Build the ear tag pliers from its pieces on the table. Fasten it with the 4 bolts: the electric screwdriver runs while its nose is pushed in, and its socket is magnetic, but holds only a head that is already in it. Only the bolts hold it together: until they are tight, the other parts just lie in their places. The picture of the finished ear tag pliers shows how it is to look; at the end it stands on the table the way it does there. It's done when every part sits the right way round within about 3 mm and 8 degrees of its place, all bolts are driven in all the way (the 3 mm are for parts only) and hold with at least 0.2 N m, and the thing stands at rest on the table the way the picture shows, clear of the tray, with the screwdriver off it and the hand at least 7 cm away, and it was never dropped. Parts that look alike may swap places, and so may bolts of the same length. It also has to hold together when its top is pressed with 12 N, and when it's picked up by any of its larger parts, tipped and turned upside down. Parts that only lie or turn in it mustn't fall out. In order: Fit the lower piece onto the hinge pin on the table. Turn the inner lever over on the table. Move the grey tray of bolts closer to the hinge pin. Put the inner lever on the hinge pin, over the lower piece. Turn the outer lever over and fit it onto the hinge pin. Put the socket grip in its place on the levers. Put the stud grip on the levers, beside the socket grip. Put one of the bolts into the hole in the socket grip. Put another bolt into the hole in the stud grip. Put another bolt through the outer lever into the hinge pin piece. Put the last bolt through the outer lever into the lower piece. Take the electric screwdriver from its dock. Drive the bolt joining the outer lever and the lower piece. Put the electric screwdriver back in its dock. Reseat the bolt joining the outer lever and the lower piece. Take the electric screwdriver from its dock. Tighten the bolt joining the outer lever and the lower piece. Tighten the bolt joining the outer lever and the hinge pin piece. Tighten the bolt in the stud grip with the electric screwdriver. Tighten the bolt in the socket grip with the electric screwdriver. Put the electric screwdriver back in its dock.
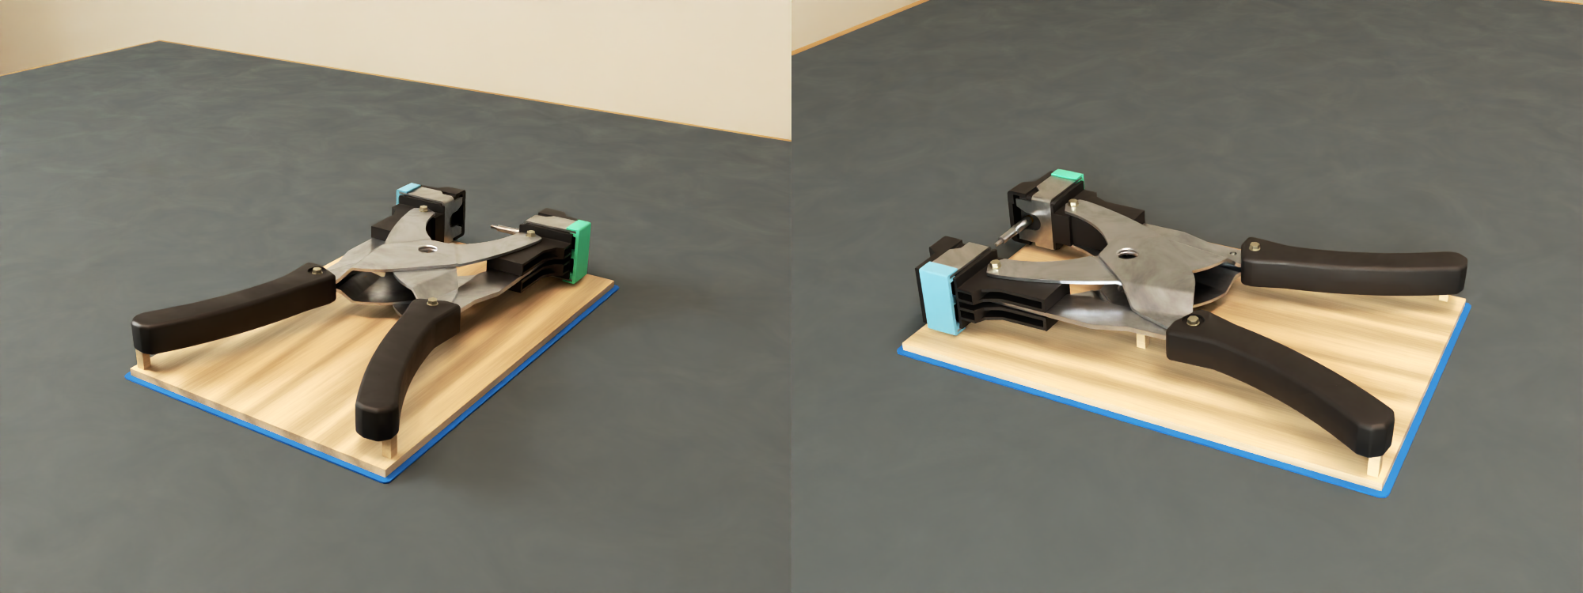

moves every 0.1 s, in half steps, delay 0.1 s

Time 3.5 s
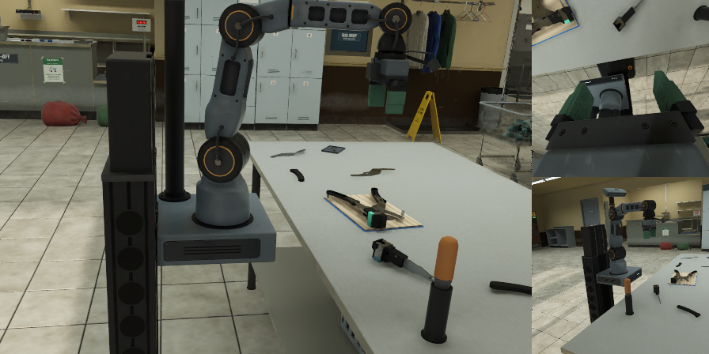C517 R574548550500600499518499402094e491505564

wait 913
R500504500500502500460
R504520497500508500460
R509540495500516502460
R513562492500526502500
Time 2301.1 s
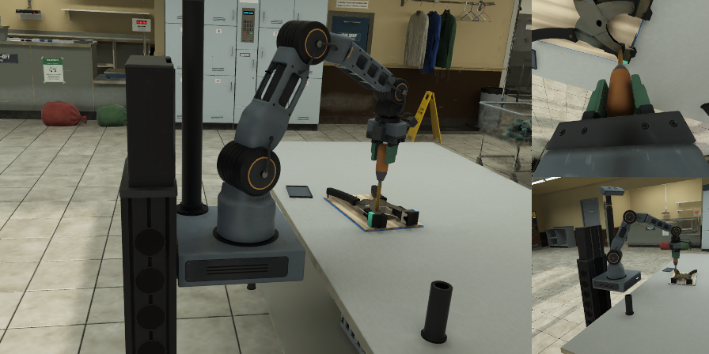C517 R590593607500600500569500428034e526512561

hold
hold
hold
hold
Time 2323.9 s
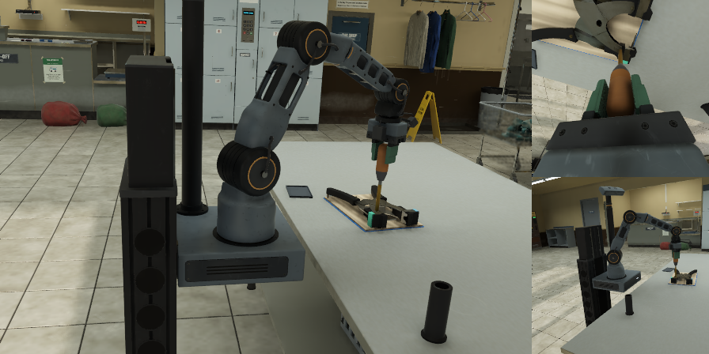C517 R591593607500600500569500428034e526512561

hold
hold
hold
hold
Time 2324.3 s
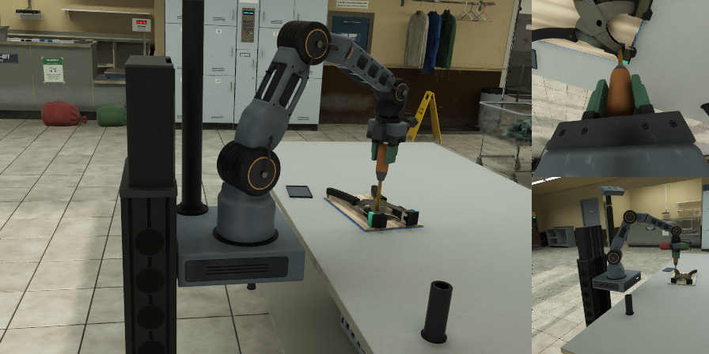C517 R591593607500600500569500428034e526512561

hold
hold
hold
hold
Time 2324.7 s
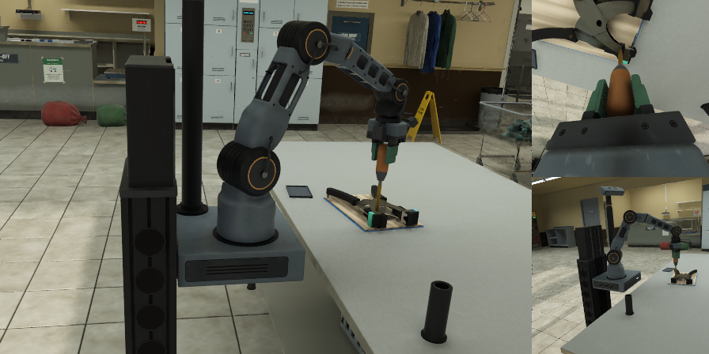C517 R591593607500600500569500428034e526512561

hold
hold
hold
hold
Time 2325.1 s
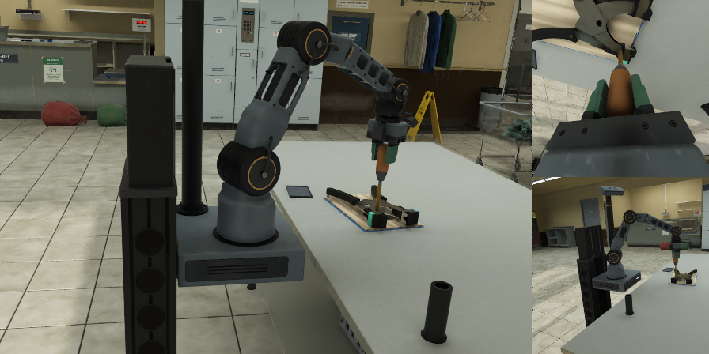C517 R591593607500600500569500428034e526512561

hold
hold
hold
hold
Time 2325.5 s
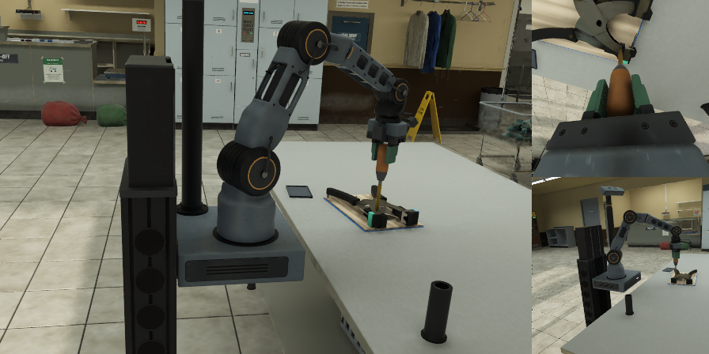C517 R591593607500600500569500428034e526512561

hold
hold
hold
hold
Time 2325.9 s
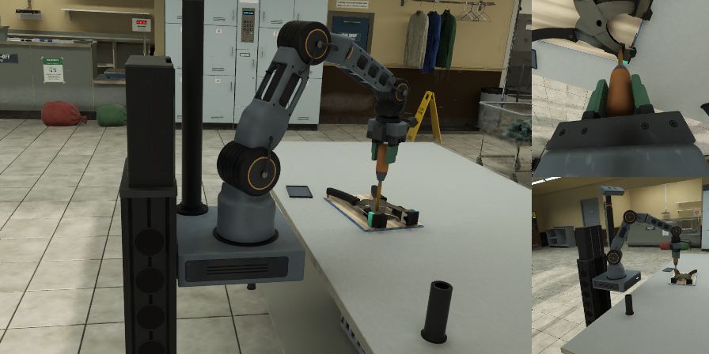C517 R591593607500600500569500428034e526512561

hold
hold
hold
hold
